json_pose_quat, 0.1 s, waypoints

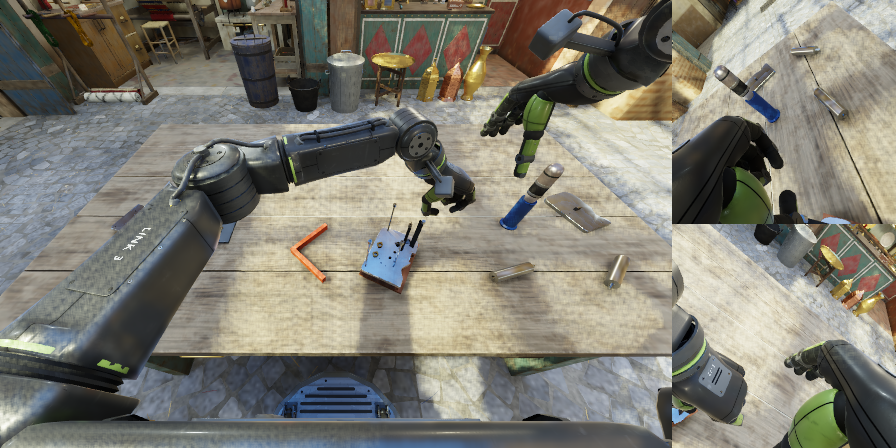R 453 -282 342, 0 0 -100, 100 0 0, 96, tips 15 -12 123, 21 106 124, 4 106 125, -13 107 122, -28 104 102. L 453 -233 179, 1 -6 -100, -16 99 -6, 13, tips 17 -28 106, 17 -67 108, 7 -43 74, -10 -40 66, -22 -39 60. Base. Head 0 50. Camera 99 -2 566, 64 0 -77, 0 -100 0
{"right": {"position": [0.453, -0.282, 0.342], "rotation": [0.001, -0.707, -0.708, -0.001], "gripper": 0.096, "thumb": [0.015, -0.012, 0.123], "index": [0.021, 0.106, 0.124], "middle": [0.004, 0.106, 0.125], "ring": [-0.013, 0.107, 0.122], "little": [-0.028, 0.104, 0.102]}, "left": {"position": [0.453, -0.233, 0.179], "rotation": [0.003, -0.080, 0.996, -0.028], "gripper": 0.013, "thumb": [0.017, -0.028, 0.106], "index": [0.017, -0.067, 0.108], "middle": [0.007, -0.043, 0.074], "ring": [-0.010, -0.040, 0.066], "little": [-0.022, -0.039, 0.060]}, "base": [0.000, 0.000, 0.000], "head": [0.001, 0.872]}

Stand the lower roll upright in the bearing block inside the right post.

{"right": {"position": [0.453, -0.281, 0.341], "rotation": [0.000, -0.703, -0.711, -0.004]}, "left": {"position": [0.454, -0.234, 0.179], "rotation": [0.003, -0.085, 0.996, -0.029], "gripper": 0.012, "thumb": [0.018, -0.028, 0.106], "index": [0.018, -0.067, 0.108], "middle": [0.007, -0.043, 0.073], "ring": [-0.010, -0.041, 0.066], "little": [-0.021, -0.039, 0.059]}, "base": [-0.011, -0.074, 0.003], "head": [0.007, 0.872]}
